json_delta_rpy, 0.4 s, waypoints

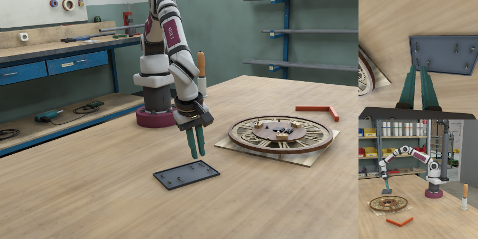R 380 -229 47, -11 28 -96, -48 -86 -19, 10. Camera 939 -892 428, -65 69 -31, 74 67 -6

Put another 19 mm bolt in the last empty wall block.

{"arm": {"position": {"x": -6.8, "y": -16.8, "z": -14.9}, "rotation": {"roll": -6.7, "pitch": 9.4, "yaw": 5.0}}}
